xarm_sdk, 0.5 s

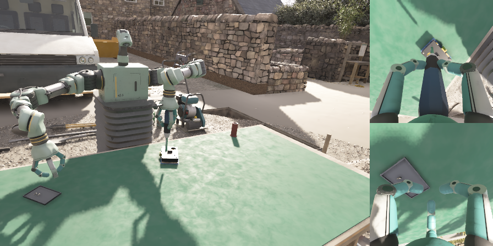R 543 -448 69, 9 20 -97, 35 91 22, 36, tips 0 -26 133, 22 13 132, -23 13 133. L 528 63 210, 0 0 -100, -65 -76 0, 26, tips 0 22 144, 15 -11 144, -20 -9 145. Base. Camera 1522 -455 650, -80 49 -35, 50 86 7
right.set_servo_cartesian([542.6, -448.4, 69.4, 167.1, 0.7, 158.9])
right.set_gripper_position(215)
right.move_thumb(0.0, -26.1, 132.7)
right.move_index(22.2, 13.2, 132.4)
right.move_middle(-22.6, 12.8, 132.8)
left.set_servo_cartesian([527.5, 62.8, 209.9, 179.9, 0.2, -40.8])
left.set_gripper_position(153)
left.move_thumb(0.0, 21.5, 143.9)
left.move_index(15.4, -11.1, 143.6)
left.move_middle(-19.8, -9.4, 144.7)
base.move(0.0, 0.0, 0.0)

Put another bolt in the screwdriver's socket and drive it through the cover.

right.set_servo_cartesian([554.5, -490.9, 55.6, 177.6, -3.0, 104.4])
right.move_thumb(0.0, -25.7, 132.9)
right.move_index(21.9, 13.1, 132.5)
right.move_middle(-22.0, 13.1, 132.7)
left.set_servo_cartesian([527.5, 62.9, 211.1, 179.9, 0.2, -40.8])
left.set_gripper_position(63)
left.move_thumb(0.0, -7.6, 125.9)
left.move_index(-12.6, 11.9, 119.6)
left.move_middle(11.2, 12.6, 120.7)
base.move(0.0, 0.1, 0.0)
